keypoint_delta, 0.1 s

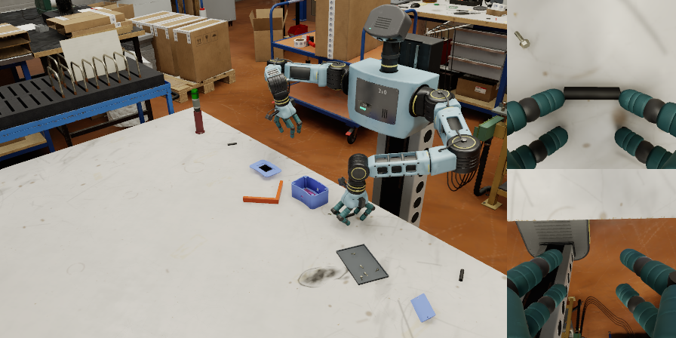R 102 788 1633, 21 97 15, -59 0 80, 50, tips 19 -33 131, 19 33 131, -19 32 131, -19 -33 131. L 279 931 1199, -3 100 8, 92 0 39, 40, tips 19 28 112, 19 -28 112, -19 -28 112, -19 28 112. Base. Camera 929, -3 51 86, 100 6 0

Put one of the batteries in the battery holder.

R500500500503500497498500504t500500500i500500500m500500500r500500500 L500500500504499502496499499t500499500i500500500m500500500r500499500 B500500500
